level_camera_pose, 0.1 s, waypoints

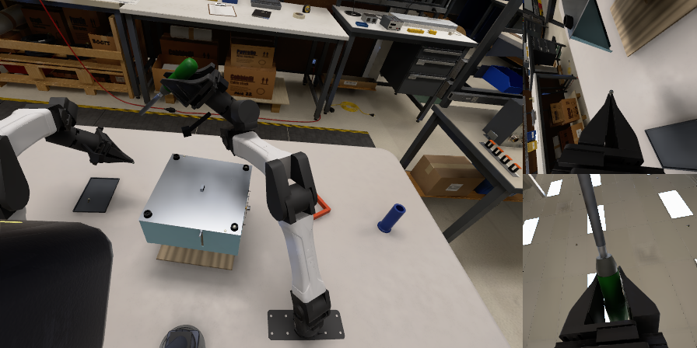R -189 307 593, -78 -62 -3, 2 3 -100, 29. L -330 571 577, 67 64 37, -45 75 -48, 1. Camera 1497, 9 71 70, 99 -12 0
R453577398422438497502503400029 L417643394567564537455575452001

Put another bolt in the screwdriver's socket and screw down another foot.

R453577398421438498501502400019 L420633396573556539482571433000
